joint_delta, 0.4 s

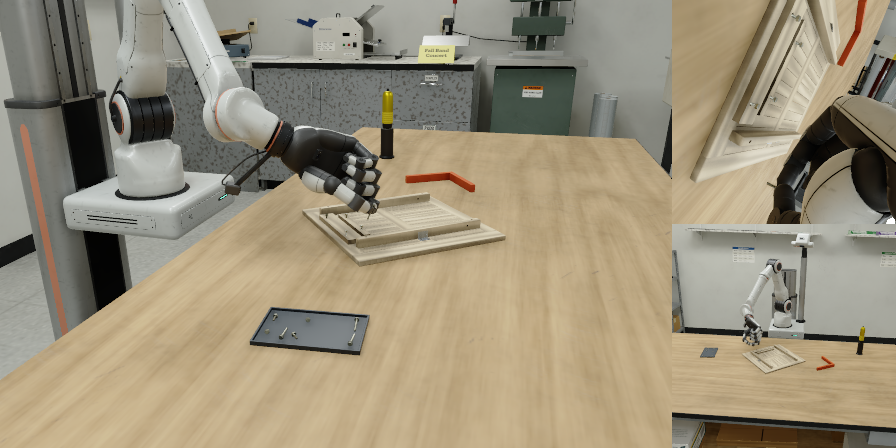R joints 34 14 124 77 54 128, 646 -193 850, 85 -29 -43, 19 94 -27, 0, tips 24 57 154, 27 74 156, 10 62 97, -14 58 87, -30 57 79. Torso joints 380. Base. Camera 854 -1109 1167, -27 90 -34, 96 29 -1

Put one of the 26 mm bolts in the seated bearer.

R484484512521483662500t500501500i500499500m500500500r500500499l500500500 B500500500
